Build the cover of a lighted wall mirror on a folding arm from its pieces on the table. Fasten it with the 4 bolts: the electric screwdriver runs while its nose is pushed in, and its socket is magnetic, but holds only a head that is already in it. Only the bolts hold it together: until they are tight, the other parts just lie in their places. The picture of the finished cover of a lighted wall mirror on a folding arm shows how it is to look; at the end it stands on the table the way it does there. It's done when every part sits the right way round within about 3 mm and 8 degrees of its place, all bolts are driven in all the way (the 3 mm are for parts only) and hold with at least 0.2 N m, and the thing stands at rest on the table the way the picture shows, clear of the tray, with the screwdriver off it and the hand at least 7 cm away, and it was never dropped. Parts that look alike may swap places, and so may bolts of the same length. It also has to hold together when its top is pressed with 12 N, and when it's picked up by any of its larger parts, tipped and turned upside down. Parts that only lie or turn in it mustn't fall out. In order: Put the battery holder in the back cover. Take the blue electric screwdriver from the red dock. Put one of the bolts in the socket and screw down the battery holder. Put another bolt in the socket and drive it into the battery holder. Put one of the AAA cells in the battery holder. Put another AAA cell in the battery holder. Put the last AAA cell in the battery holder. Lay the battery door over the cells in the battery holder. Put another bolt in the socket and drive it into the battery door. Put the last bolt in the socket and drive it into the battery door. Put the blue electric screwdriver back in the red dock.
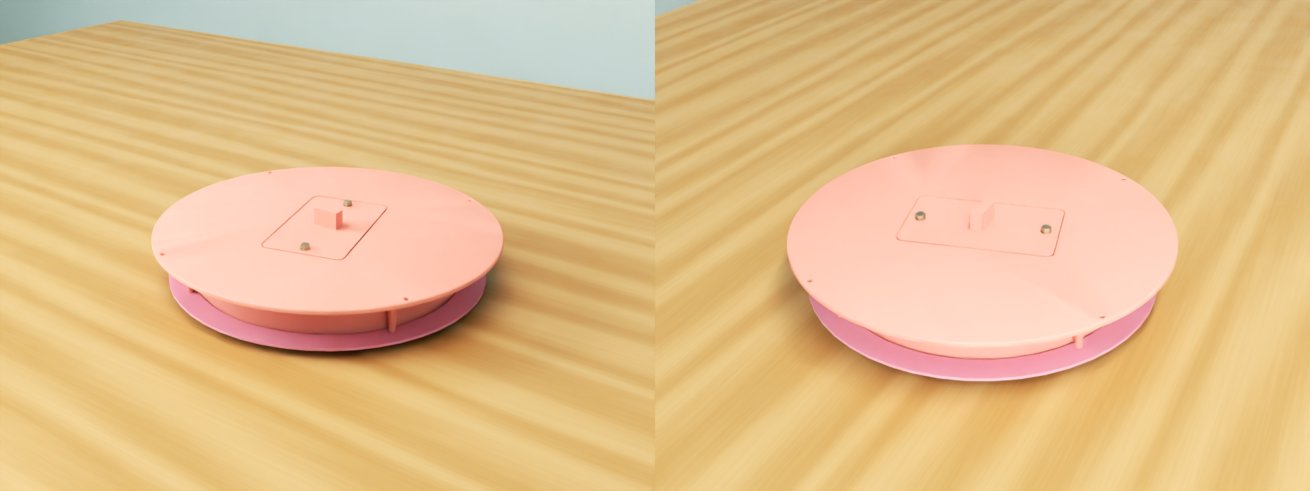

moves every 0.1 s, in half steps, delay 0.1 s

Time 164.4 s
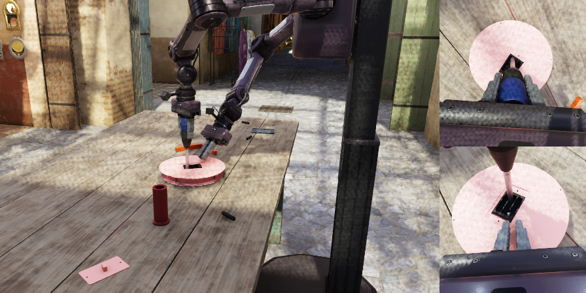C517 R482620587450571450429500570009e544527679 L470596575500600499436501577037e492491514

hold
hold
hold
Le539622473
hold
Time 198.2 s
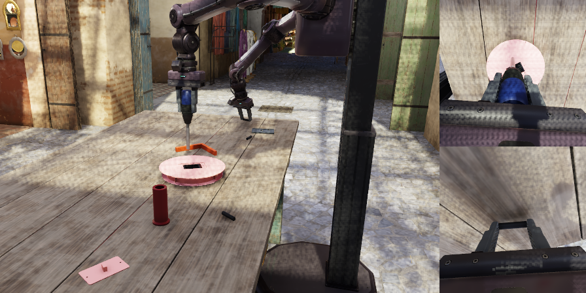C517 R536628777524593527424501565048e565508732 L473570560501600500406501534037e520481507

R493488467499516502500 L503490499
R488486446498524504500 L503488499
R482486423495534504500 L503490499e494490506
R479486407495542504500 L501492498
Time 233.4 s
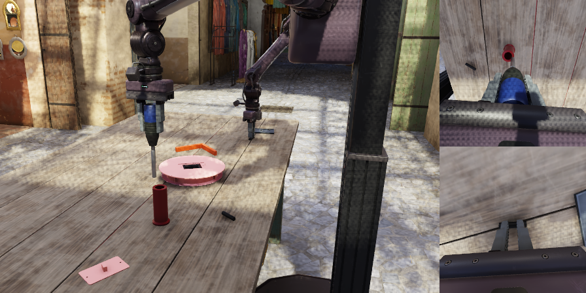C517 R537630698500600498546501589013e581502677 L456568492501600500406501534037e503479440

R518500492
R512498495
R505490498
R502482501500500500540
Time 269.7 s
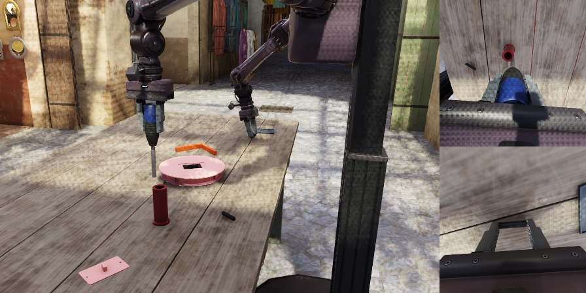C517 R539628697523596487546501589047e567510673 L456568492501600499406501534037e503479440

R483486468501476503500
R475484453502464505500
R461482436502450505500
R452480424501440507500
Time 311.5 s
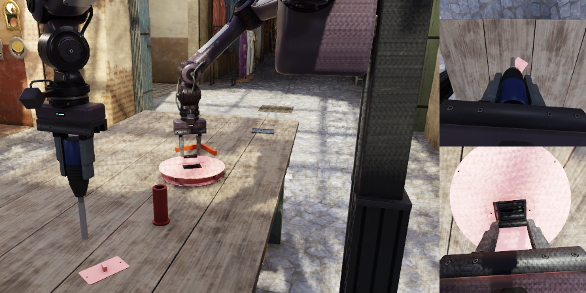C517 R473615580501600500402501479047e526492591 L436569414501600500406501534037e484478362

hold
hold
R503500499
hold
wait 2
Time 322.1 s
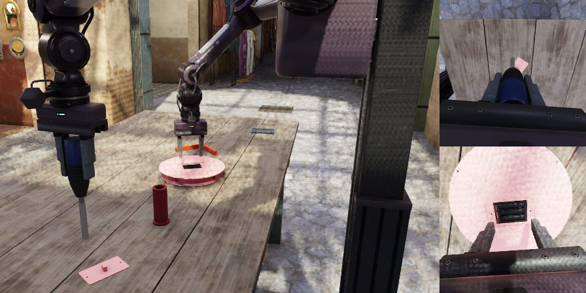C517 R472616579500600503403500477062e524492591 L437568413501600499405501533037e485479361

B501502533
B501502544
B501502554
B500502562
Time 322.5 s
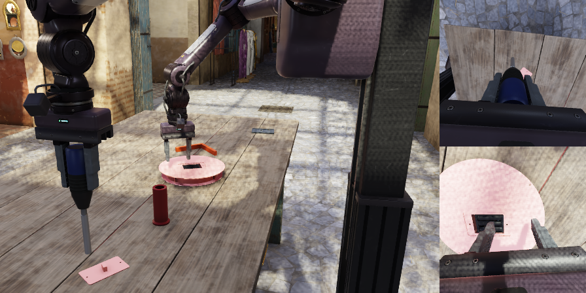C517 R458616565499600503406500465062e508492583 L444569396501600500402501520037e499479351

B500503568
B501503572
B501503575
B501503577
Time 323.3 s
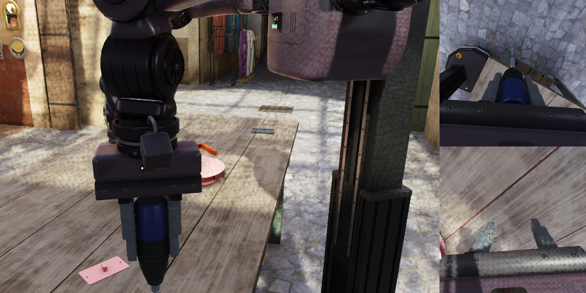C517 R426616507498600503430501428062e463492545 L486569348501600500403501476037e554479332

B500502548
B501502538
B501501527
B500500515
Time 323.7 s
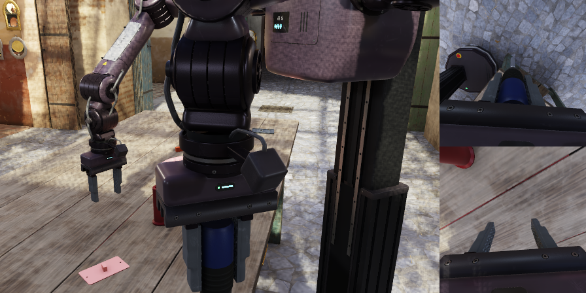C517 R422615490497600503440501420062e454492531 L501569339501600500406501465037e571479331

hold
hold
hold
hold
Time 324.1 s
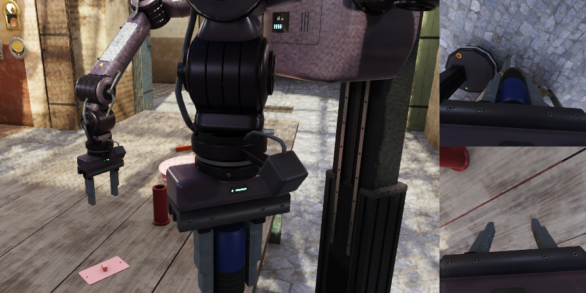C517 R422616489498600502440500420062e453492531 L501568339501600500407501464037e572479331

hold
hold
hold
hold
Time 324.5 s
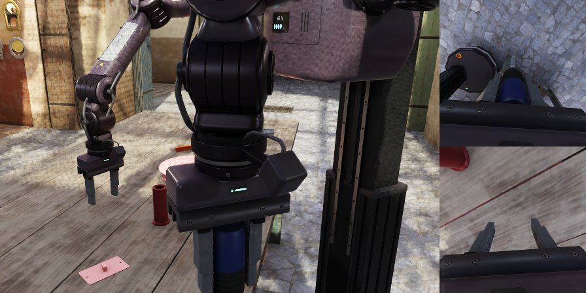C517 R422616489498600502440500420062e453492531 L501568339501600500407501464037e572479331

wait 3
R503500495500502500468
R506500485500504500500
R512502470500506500500
R517506450498510499500
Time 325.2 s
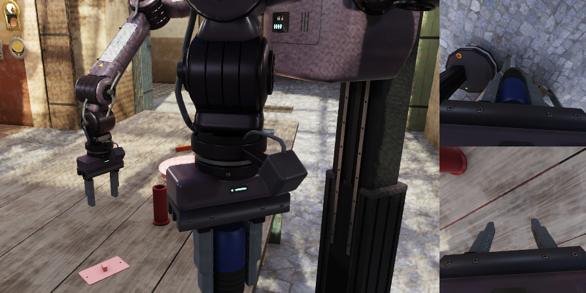C517 R423616485498600502438501422056e453492528 L501568339501600500407501464037e572479331

R522508430498516499500
R527510415500520500500
R528510409500520500500
R529508407498520499500
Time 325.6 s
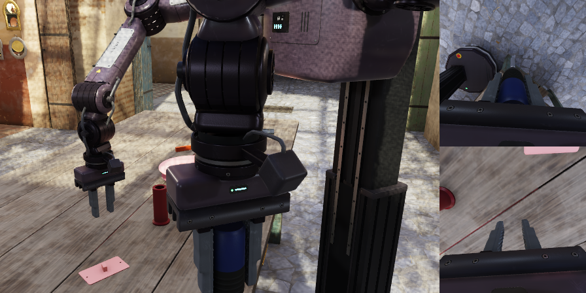C517 R428619467499600502428501431030e451497516 L501569338501600500407501464037e572479331

R529504407498520499500
R528504409498520499500
R525506416498520499500
R522506425498518499500
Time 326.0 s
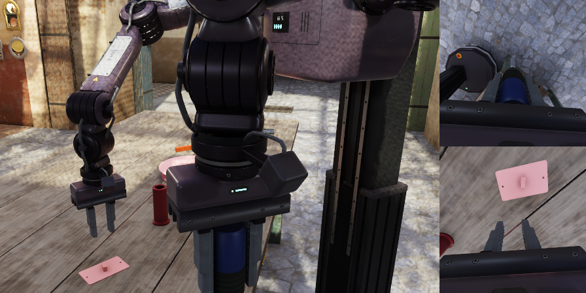C517 R433620446500600501418501443030e452503502 L502569338501600500407501464037e572479331

R519506444498512499500
R513504464498508499500
R509502482
R505500496499502502500
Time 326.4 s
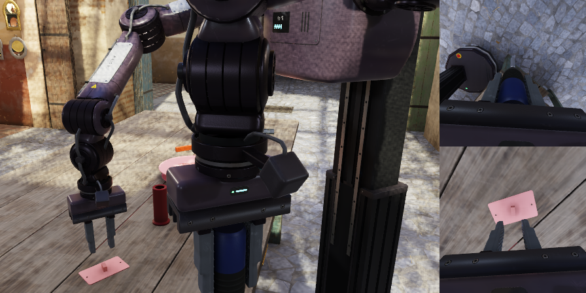C517 R436621437501600501414501449030e454506494 L502569338501600500407501464037e572479331

hold
hold
hold
hold
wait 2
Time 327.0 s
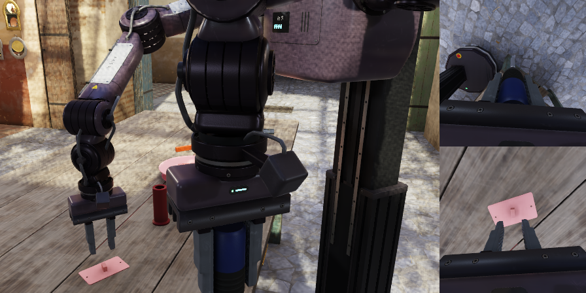C517 R436621437500600501414501449030e454506494 L502569338501600500407501464037e572479331

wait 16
R502502501500500500494
R504510497
R505522496
R504530493500500500504
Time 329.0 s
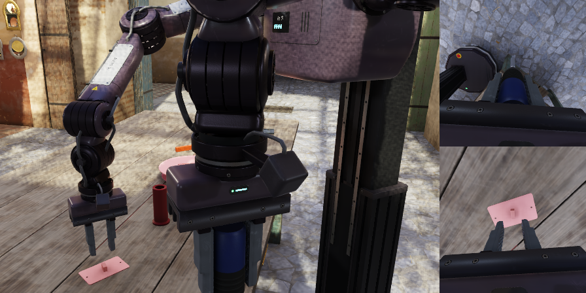C517 R436623436500600501414501449030e455508492 L502569338501600500407501464037e572479331

R503532495
R501528498
R502522501
R501514503
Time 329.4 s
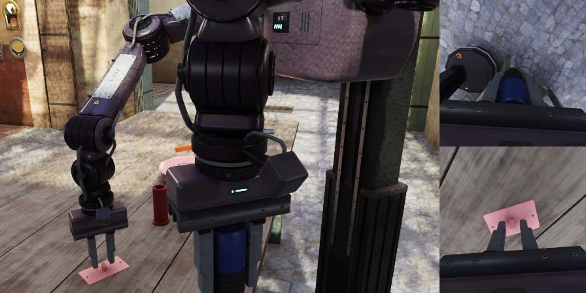C517 R436630434501600501414501449024e458512488 L502569338501600500407501464037e572479331

R503506504
hold
R501498503
hold
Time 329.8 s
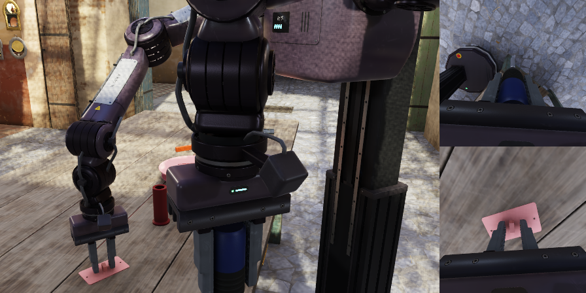C517 R436632434500600501414501449024e458513487 L502569338501600500407501464037e572479331

R502498501500500500476
hold
hold
hold
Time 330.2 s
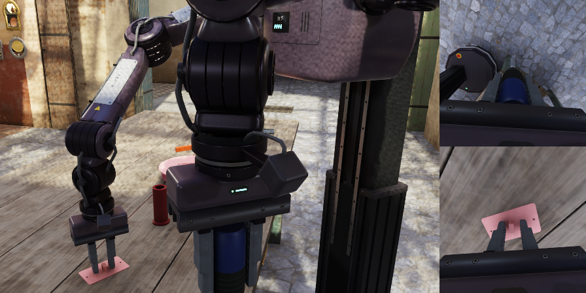C517 R436632434501600501414501449024e458513487 L502569338501600500407501464037e572479331

hold
hold
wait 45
R503496504
R503490504
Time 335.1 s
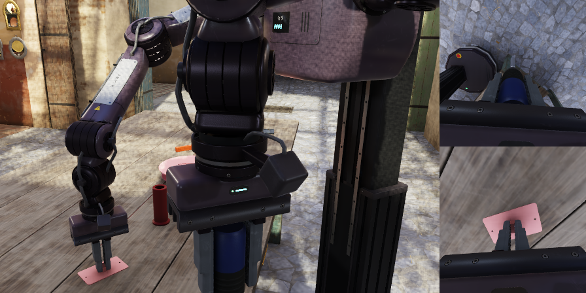C517 R436632434501600501414501449006e458513487 L502569338501600500407501464037e572479331

R501486503
R504478500500498500500
R514466496500496500500
R524452490500494500500
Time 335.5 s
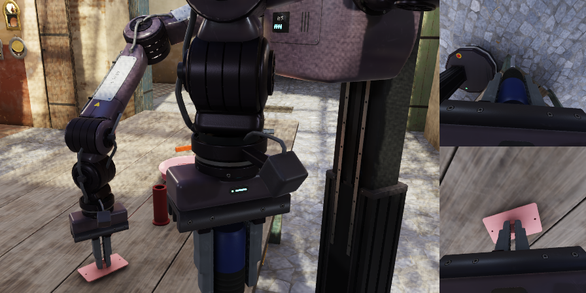C517 R437628434500600501414501448006e456510489 L501569338501600500407501464037e572479331

R535442485500492500500
R544432478500490500500
R549426476500488500500
R551428477501488498500
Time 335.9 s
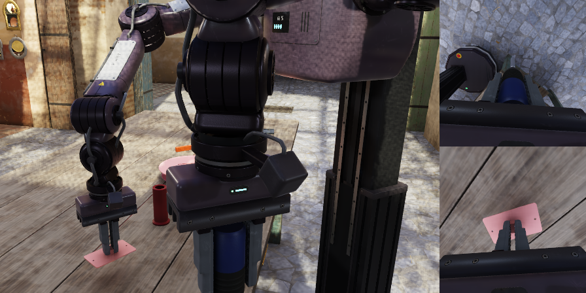C517 R445615429500600501418500443006e453502491 L502569338501600500407501464037e572479331

R544436478501490498500
R534448482500490500500
R524462490
R514476496500496500500
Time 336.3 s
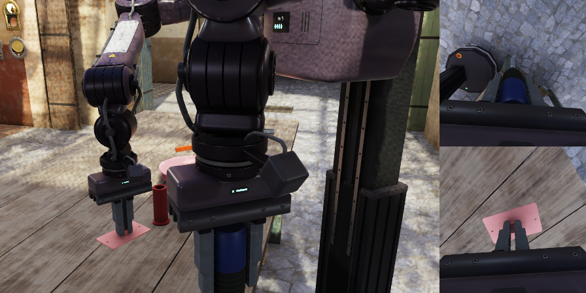C517 R453602424500600501423501436006e452496490 L502569338501600500407501464037e572479331

hold
hold
hold
R501498503
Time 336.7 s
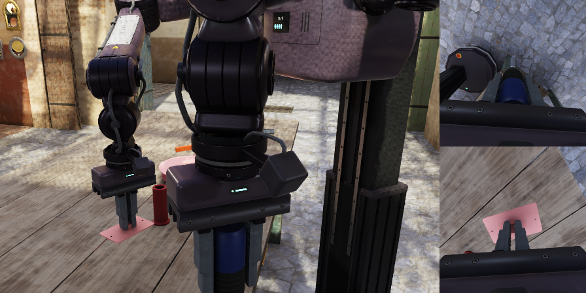C517 R454600424500600501424501436006e452495489 L501569338501600500407501464037e572479331

B500499499
B496494491
B489484476
B482473459
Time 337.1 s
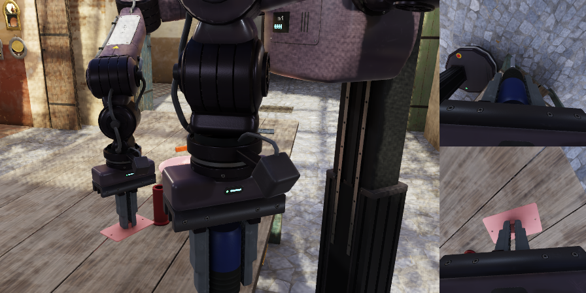C517 R453600429500600502422501438006e454495497 L498569342501600501406501467037e568479334

B476465446
B472460437
R503498506498500499500 B471458434
B472459437
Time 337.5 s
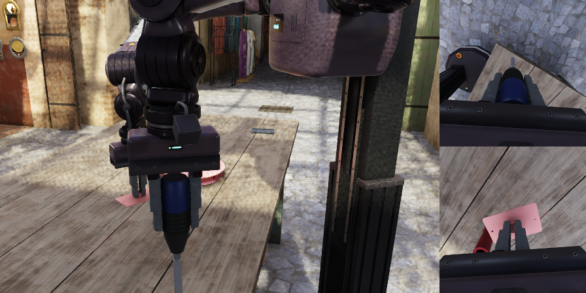C517 R453600473501600501411501454006e465495537 L481568380501600499401501485037e548479356

B475464444
B480472456
B487482471
B495492487
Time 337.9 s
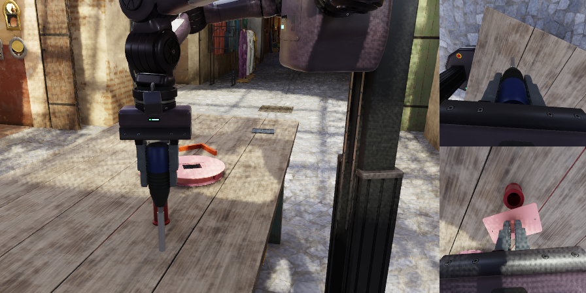C517 R458600503501600500406501466006e479496565 L473568407501600499400501499037e536479375

B499492489
B497483477
B493469460
B490458446
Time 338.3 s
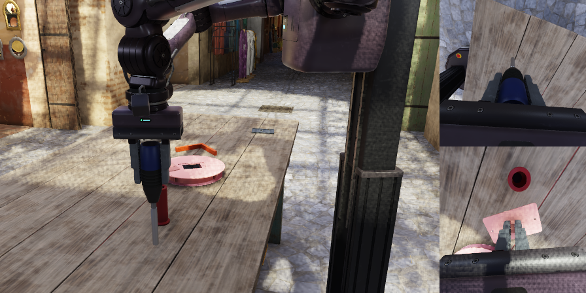C517 R459600515501600502404502473006e485496579 L467570418501600501400501505037e528479385

B489450437
B488448434
B488451437
B489458445
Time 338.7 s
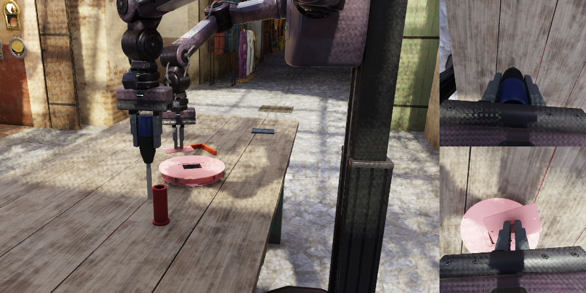C517 R469600565501600500400501492006e506495618 L458568469501600499403501525037e510479419

B492467457
B495479472
B498492488
hold
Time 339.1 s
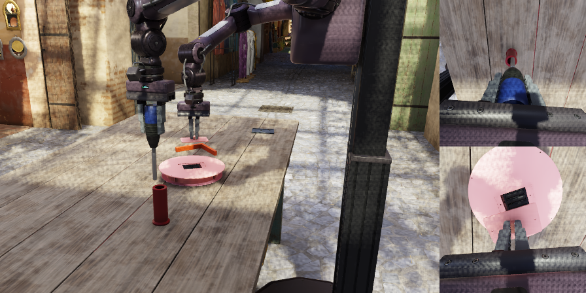C517 R477600584501600500400501501006e518496634 L457568488501600499406501534037e504479436

hold
hold
hold
hold
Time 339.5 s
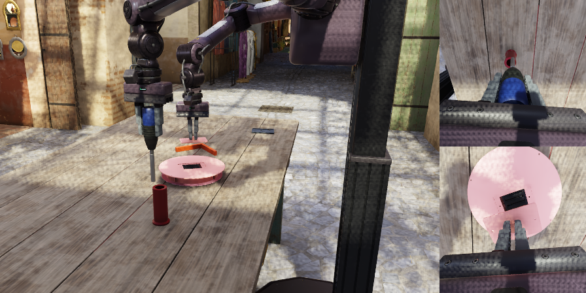C517 R476600582501600501400501501006e517496633 L456569486501600500406501534037e504479435

hold
hold
hold
hold
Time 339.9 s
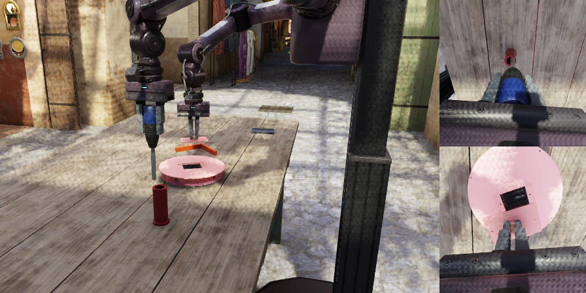C517 R476600583501600500400501501006e518496634 L456568487501600500406501534037e504479435

hold
R504500502
R502508501 L504494505
R500518500
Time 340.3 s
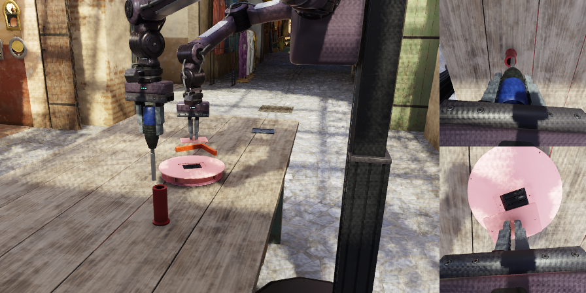C517 R476601582501600500400501501006e517496633 L456569487501600500406501534037e504479435

R499530497
R498540492
R496542491
R497538494
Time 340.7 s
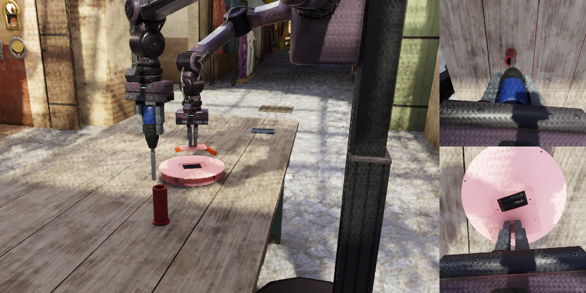C517 R474609581501600501400501501006e517501629 L456569487501600500406501534037e504479435

R500530496501498503500
R501518498
R502506501500500500500
hold
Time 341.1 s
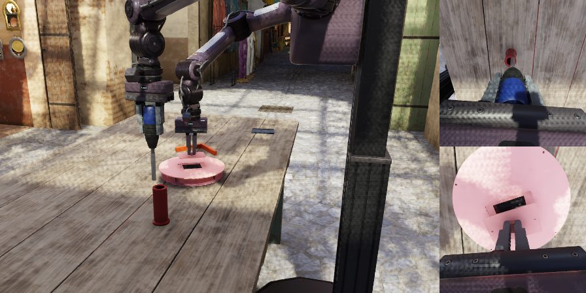C517 R474614580501600501400501501006e516503626 L456568487501600500406501534037e504479435

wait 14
R503500499
R505510496503500499500
R508520493505500498500
R507530490505500498500
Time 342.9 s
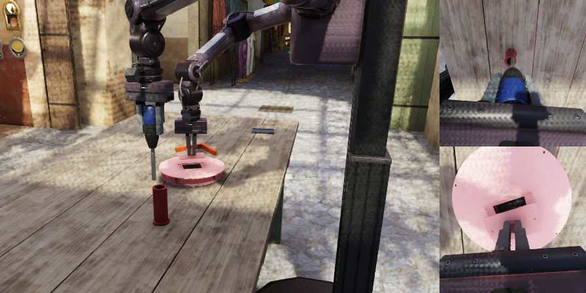C517 R474616579502600502400502501006e516505623 L456568487501600500406501534037e504479435

R506532492505500498500
R506522494504500500500
R504510497
hold
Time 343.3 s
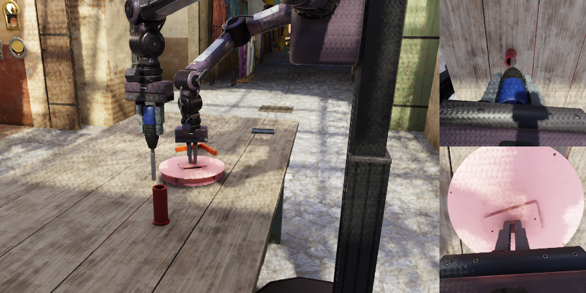C517 R475621577503600506400502501006e515508618 L456569487501600500406501534037e504479435

R504500502
hold
hold
hold
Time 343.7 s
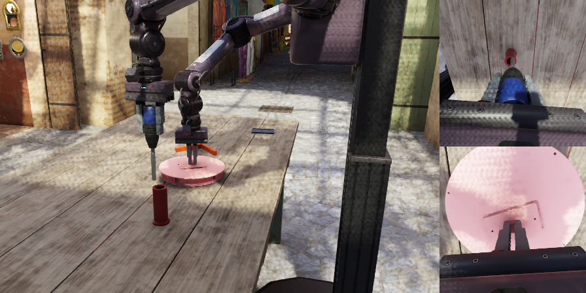C517 R475622577502600506400502501006e515509618 L456568487501600500406501534037e504479436

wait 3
R502500501
R501500498
R498500495
R498500495
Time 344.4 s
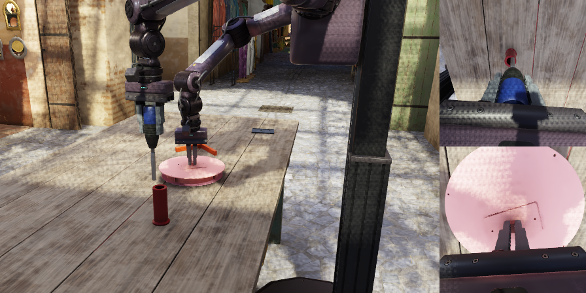C517 R474622577503600506400503501006e515509617 L456568487501600500406501534037e504479435

R501502498496500503500
R501504498491500504500
R503502499492500502500
R503502499495500502500
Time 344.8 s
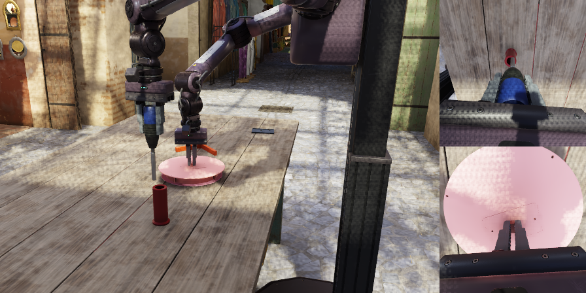C517 R474623577501600502400501501006e516509619 L456568487501600500406501534037e504479436

R504500500
R506500501
R505500503
R504500505
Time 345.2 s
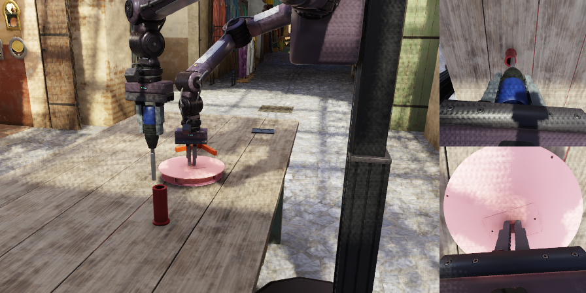C517 R474623577501600501400501501006e516509621 L456569487501600500406501534037e504479435

R503500504
R501500503
R502500501
R503500499499500502500
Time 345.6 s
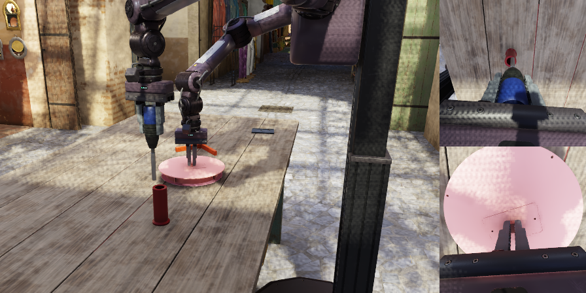C517 R474623577501600501400501501006e516509620 L456568487501600500406501534037e504479435

hold
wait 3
R504498500500500500515
hold
hold
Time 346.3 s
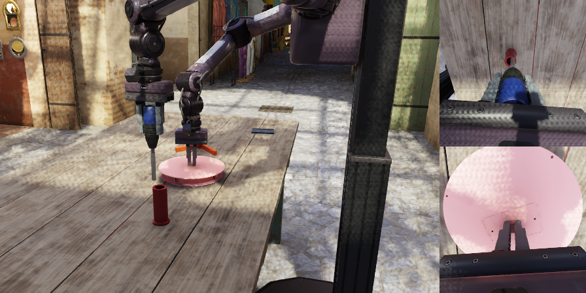C517 R474623577500600501400500501006e516509621 L456569487501600500406501534037e504479435

hold
hold
hold
hold
R501492503
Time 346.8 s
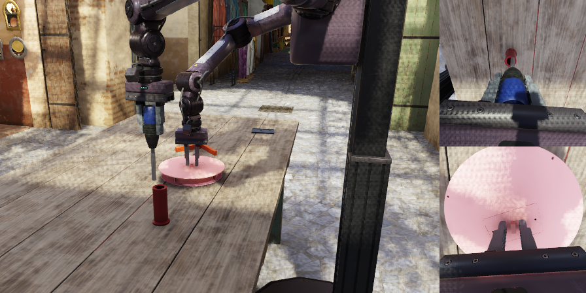C517 R474623576500600501400500501021e516509621 L456568487501600500406501534037e504479435

R502482501
R502470501
R504464502
R504464502
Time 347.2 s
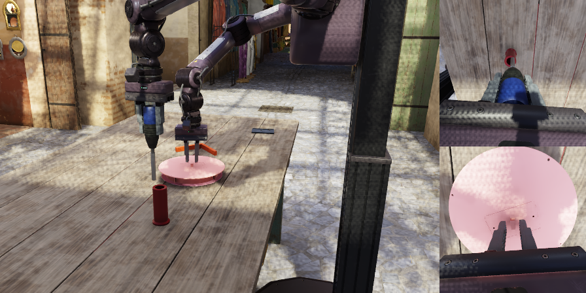C517 R474617576500600501400500501021e516506623 L456568487501600500406501534037e504479435

R504470502
R502480501
R502490501
hold
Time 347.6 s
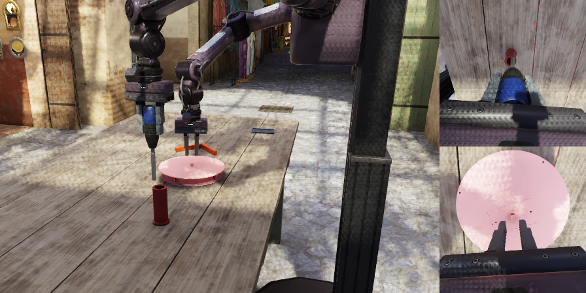C517 R474613576500600501400500501021e516503625 L456568487501600500406501534037e504479435

hold
hold
hold
hold
hold
hold
hold
hold
hold
R504498502
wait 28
B500494500
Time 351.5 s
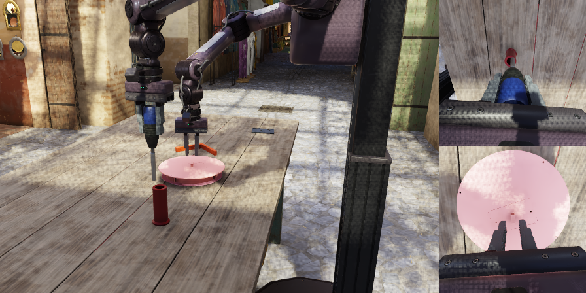C517 R474613576500600501400500501021e516503625 L456568487501600500406501534037e504479435

B500481500
B500465500
B501453499
B501448499
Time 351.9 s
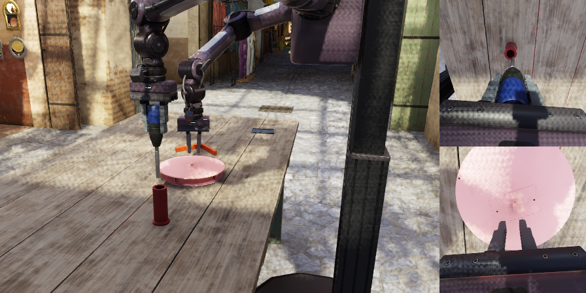C517 R477613589500600501400500501021e519503639 L459569499501600500406501534037e507479449

B500452499
B500462499
B500477500
hold
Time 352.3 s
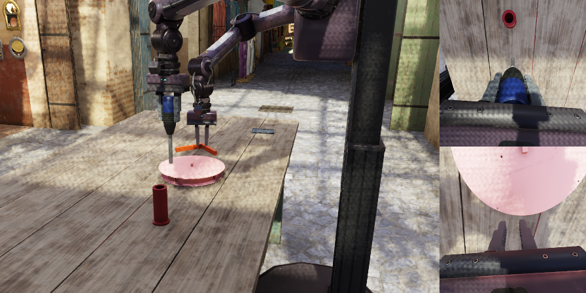C517 R482613608500600500400500501021e523503654 L464568519500600499406501534037e512479465

hold
hold
hold
hold
